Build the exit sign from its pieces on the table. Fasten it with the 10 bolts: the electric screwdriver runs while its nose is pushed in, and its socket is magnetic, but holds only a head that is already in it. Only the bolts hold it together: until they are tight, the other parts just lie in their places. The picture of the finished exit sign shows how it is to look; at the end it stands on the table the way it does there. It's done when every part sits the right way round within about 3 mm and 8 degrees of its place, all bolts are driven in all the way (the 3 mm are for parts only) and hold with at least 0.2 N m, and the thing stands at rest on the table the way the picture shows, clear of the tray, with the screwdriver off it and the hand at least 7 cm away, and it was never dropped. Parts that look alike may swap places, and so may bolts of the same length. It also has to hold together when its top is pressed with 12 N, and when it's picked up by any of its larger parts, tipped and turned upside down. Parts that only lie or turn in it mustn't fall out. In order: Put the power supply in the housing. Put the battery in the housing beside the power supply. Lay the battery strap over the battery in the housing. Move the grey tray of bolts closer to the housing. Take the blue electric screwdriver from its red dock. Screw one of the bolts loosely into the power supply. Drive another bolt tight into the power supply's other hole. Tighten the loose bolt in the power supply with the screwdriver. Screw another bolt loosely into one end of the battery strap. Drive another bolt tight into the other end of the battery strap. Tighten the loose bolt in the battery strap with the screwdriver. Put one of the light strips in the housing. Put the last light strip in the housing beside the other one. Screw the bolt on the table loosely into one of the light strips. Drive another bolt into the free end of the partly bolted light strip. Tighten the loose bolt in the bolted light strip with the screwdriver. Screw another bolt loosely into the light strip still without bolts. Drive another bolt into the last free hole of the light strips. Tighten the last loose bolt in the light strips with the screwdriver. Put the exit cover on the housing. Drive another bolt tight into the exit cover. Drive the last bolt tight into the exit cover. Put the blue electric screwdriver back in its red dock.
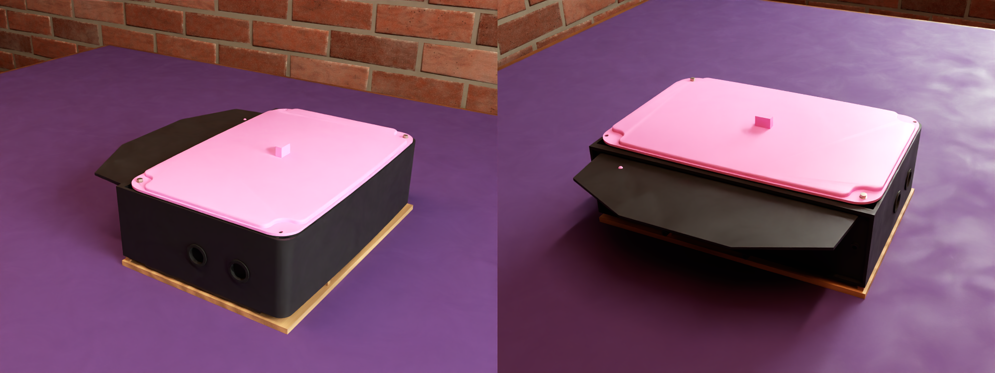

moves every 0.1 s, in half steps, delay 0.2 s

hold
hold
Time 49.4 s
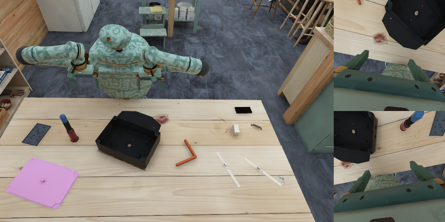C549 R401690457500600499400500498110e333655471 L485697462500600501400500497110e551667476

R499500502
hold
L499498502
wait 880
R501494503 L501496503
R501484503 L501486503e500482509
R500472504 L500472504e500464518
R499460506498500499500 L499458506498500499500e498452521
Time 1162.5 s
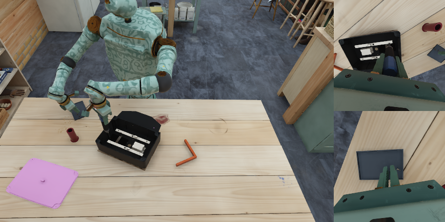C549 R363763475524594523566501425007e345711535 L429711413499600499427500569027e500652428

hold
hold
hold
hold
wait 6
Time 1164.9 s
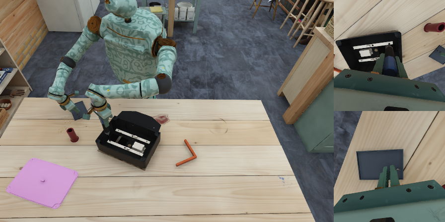C549 R363763475524594523566501425007e345711535 L429716413499600499427500569027e500655428

L501500503
hold
L502498501
hold
hold
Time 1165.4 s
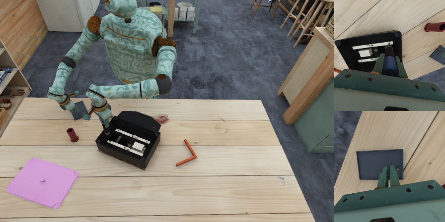C549 R363763475524594523566501425007e345711535 L429717413499600499427500569027e500655428

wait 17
L502502501
L501504503
L501504503
hold
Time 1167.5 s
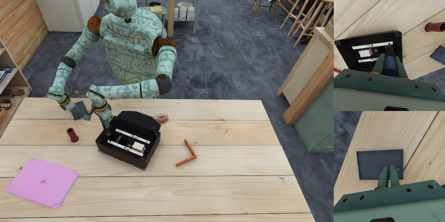C549 R363763475524594523566501425007e345711535 L429718413499600499427500569027e500656428

L500498500
L498498499
L498498499
L498498499
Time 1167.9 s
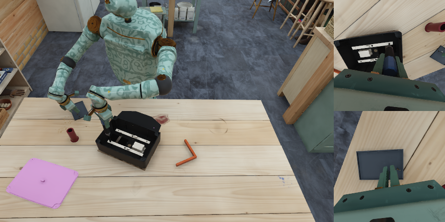C549 R363763475524594523566501425007e345711535 L429718413500600500427500569027e500656428

hold
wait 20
L502500501
L504504502
L504508502
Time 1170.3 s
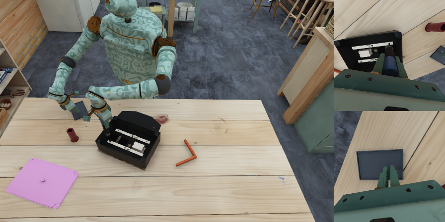C549 R363763475524594523566501425007e345711535 L429718413500600500427500569027e499656428

L502510501
hold
L500508500
hold
